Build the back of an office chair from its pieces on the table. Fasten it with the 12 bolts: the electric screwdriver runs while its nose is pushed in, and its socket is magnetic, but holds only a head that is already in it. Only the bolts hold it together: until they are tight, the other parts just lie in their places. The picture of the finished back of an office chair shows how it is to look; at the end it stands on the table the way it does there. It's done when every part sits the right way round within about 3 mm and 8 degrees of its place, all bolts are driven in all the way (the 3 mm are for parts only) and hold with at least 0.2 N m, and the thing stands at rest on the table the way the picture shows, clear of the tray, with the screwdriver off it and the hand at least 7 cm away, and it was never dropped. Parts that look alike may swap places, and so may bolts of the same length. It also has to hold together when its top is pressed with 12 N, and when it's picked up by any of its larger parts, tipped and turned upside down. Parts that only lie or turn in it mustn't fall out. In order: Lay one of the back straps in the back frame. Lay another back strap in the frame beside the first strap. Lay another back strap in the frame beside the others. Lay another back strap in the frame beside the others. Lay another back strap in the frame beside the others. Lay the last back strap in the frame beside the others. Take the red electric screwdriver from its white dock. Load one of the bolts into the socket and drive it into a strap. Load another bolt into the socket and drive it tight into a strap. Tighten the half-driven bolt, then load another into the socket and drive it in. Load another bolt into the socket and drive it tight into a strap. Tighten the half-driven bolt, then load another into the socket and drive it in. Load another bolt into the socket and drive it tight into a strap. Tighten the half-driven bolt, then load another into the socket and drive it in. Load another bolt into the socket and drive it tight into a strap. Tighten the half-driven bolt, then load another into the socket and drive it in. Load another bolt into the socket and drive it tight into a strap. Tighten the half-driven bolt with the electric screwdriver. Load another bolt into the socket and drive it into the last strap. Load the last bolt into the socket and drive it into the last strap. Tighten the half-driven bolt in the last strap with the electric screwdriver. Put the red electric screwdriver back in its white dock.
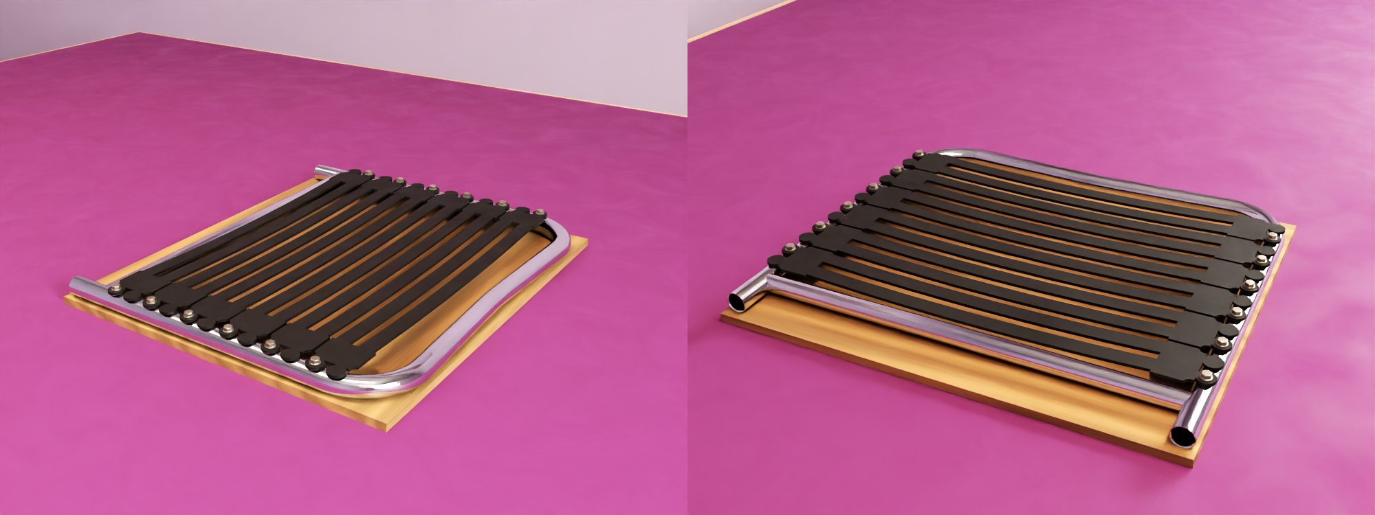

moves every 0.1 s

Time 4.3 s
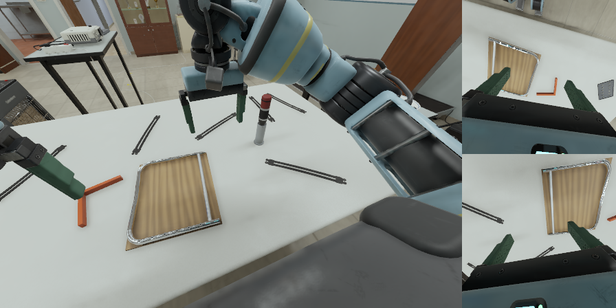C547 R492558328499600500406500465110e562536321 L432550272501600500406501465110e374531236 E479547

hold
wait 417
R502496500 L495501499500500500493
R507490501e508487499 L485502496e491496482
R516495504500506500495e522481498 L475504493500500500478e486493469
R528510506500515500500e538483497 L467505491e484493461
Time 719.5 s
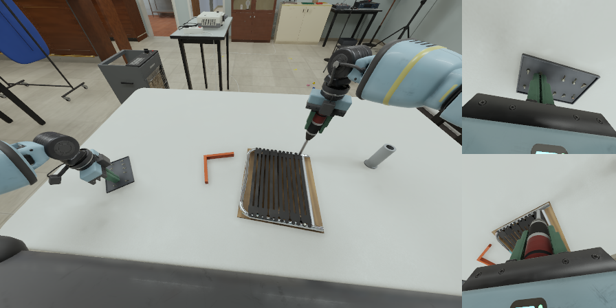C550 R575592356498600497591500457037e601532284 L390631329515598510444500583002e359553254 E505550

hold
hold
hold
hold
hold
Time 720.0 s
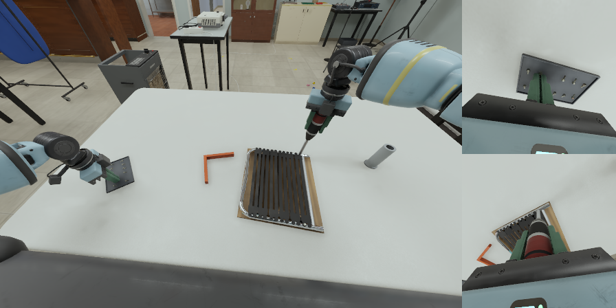C550 R575592356498600497591500457037e601532284 L390631329515598510444500583002e359553254 E505550

R500500500500498500500
R500499500500496500500
R501498500
R501496500
R500494500
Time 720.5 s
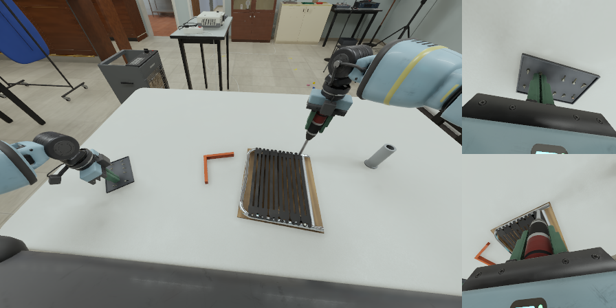C550 R575592356498600497592501461037e601531284 L390631329515598509444500583002e359553253 E505550

R500493500
hold
hold
hold
hold
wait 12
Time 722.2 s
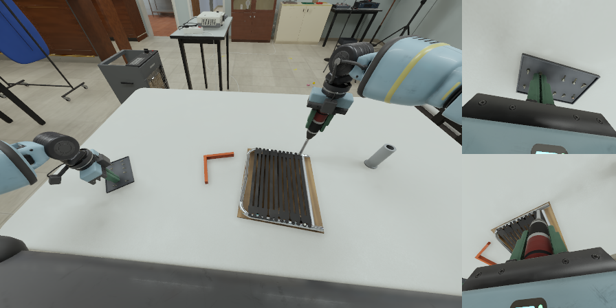C550 R575591356498600497592500461037e601531284 L390631329515598509444500583002e359553254 E505550

R499494496 L502493500500498501500
R497487490 L505483499498495502500
R495486480 L516481498494488506500
R492492468 L530488495490479511500
R491498460499501500500 L540495493485472514500
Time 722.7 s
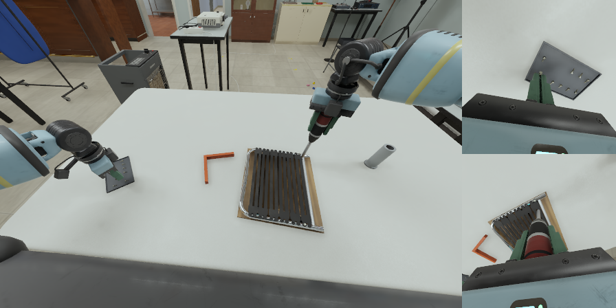C550 R572587345499600498592500461037e608528279 L399625327502600501427501568002e361554258 E505550

R489499455 L544498491480465515500
R488499452 L544500490476461513500e537514552
R488498451e522493478 L543500489474460510500
R489499451499501500500 L543499489473461506500
R488499451 L545498489472460502500e535515527
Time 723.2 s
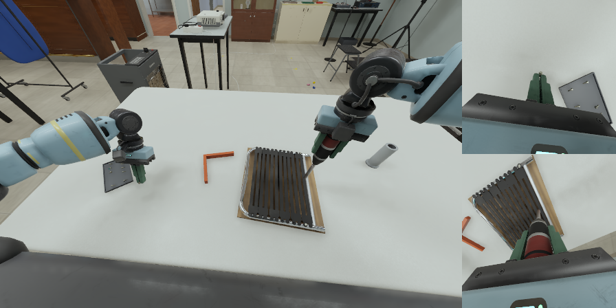C550 R566585319499600497591500459037e620523267 L422623321500588453400501502002e379561281 E505550

R488498451 L547497490472460498500
R488498451500501501500 L550499492473460493500
R488500450 L553500492474460489500
R488498451499501500500 L556496496478461486500
R489500454 L558496498481464485500e498521488
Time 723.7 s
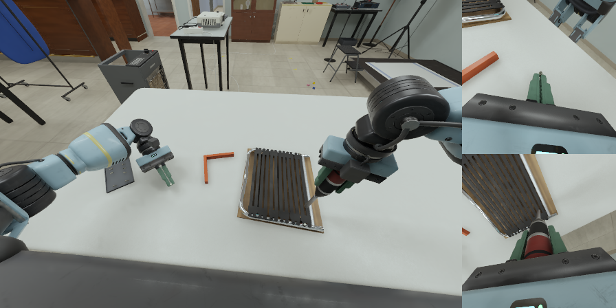C550 R560587293498600497591500458037e628524259 L451623318555555437425500434002e389573285 E505550

R491502462 L559497499486471486500
R494505473 L557499499492480490500
R497507486 L556500497497490495500
R499507495 L554501496
R499504499 L551502495501499499500e522507511
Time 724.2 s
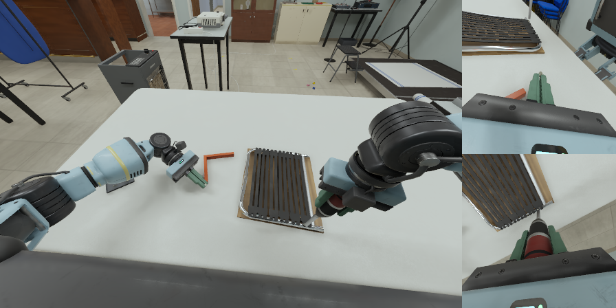C550 R557590284498600496591500458037e629525257 L481623316575540447443499418002e395582284 E505550

L542501496
L529498497
L517496498
L507497499500500500500
hold
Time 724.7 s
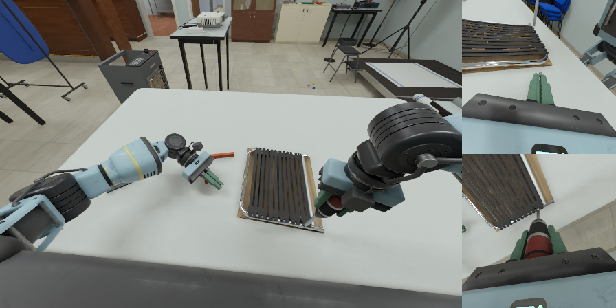C550 R557590284498600496591500458037e629525257 L492622315575540448443500418002e401583287 E505550

hold
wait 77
R501500501
R501501502
R501502502
R500502501
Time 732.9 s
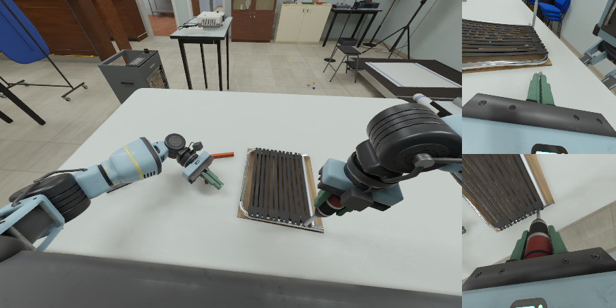C550 R557591284498600496591500458037e629525257 L492622315575540448443500418002e401583287 E505550

R500502500
R500503500
R500502500
R500502500
hold
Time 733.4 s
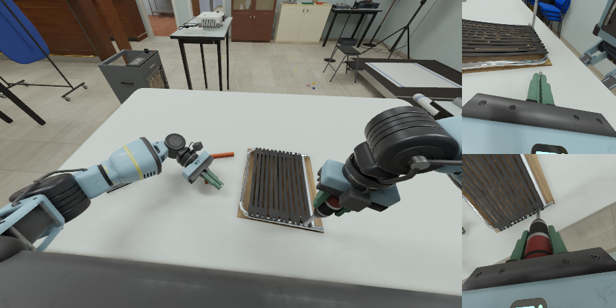C550 R557592284498600496591500458037e629526257 L492622315575540448443500418002e402583287 E505550

hold
R500502500
R500503500
hold
R500503500
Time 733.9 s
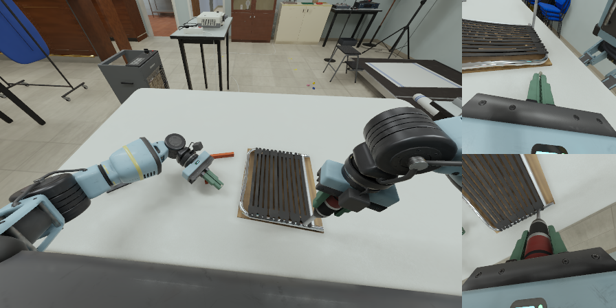C550 R557592284498600496591500458037e629526258 L492622315575540448443500418002e402583287 E505550

R500503500
hold
R500503500
hold
hold
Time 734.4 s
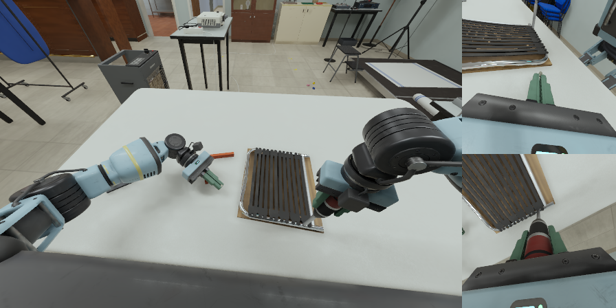C550 R557593285498600496591500458037e629526258 L492622315575540448443500418002e402583287 E505550

hold
hold
hold
R500503500
hold
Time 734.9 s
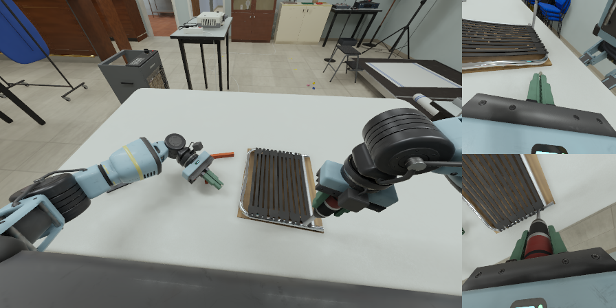C550 R557593285498600496591500458037e629526258 L492622315575540448443500418002e402583287 E505550

hold
hold
hold
hold
R501503500
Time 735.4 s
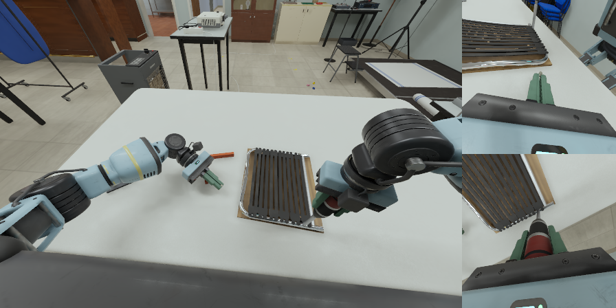C550 R557593285498600496591500458037e629526258 L492622315575540448443500418002e402583287 E505550

hold
hold
hold
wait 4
R500503500
hold
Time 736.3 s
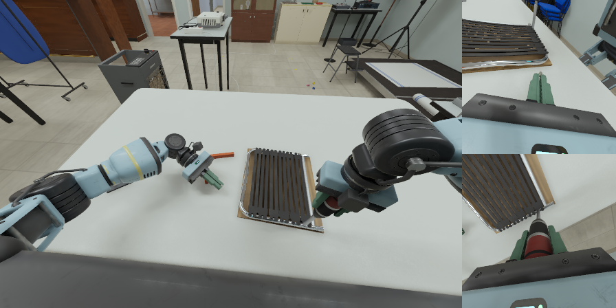C550 R557593285498600496591500458037e629527258 L492622315575540448443500418002e402583287 E505550

hold
hold
hold
hold
hold
hold
hold
hold
R501502500
R501499500
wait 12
R500501500
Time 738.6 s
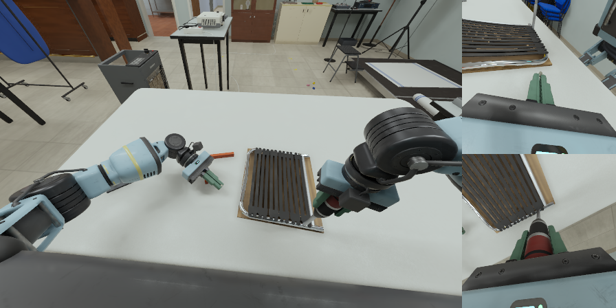C550 R557592284498600496591500458037e629526257 L492622315575540448443500418002e401583287 E505550

R500501500500498500500
R500500500500497500500
R500499500500497500500
R500497500
R500495500e499494499
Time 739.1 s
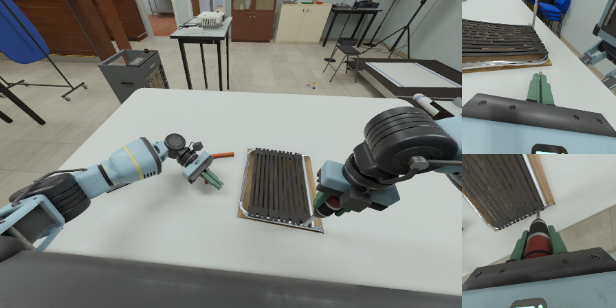C550 R557592284498600496592500461037e629526257 L492622315575540448443500418002e401583287 E505550

R500494500
R500495500
hold
hold
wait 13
R498496500
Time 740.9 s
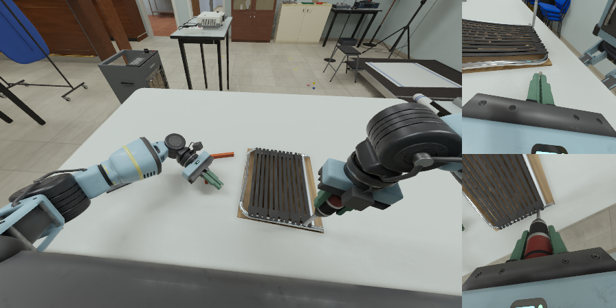C550 R557591284498600496592500461037e629525257 L492622315575540448443500418002e401583287 E505550

R494488502
R486482506500498500500
R471484513500495500500
R459490518500492500500
R453493521500490500500e458488538
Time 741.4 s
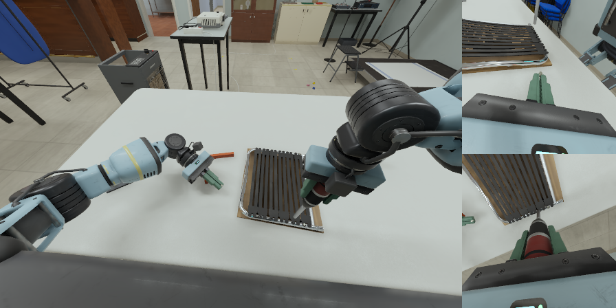C550 R546585289498600495595500467037e619520267 L492622315575540448443500418002e401583287 E505550

R453493522501488500500
R454494521501488500500 L500500500
R454495520500487500500
R452493521500486501500
R451494521501486501500e452498520
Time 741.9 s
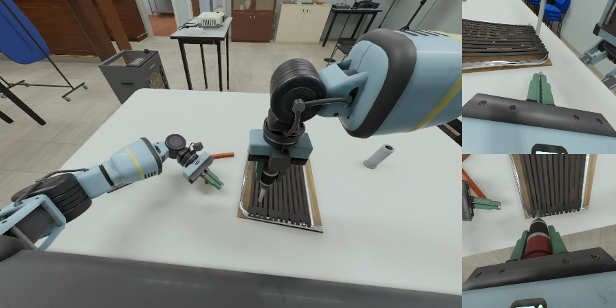C550 R521583301500600495600500491037e595519284 L492623315575540448443500418002e402584287 E505550

R452494522501487500500
R453494522501489500500
R457494521501491501500
R462496519500492501500
R474500513500495500500
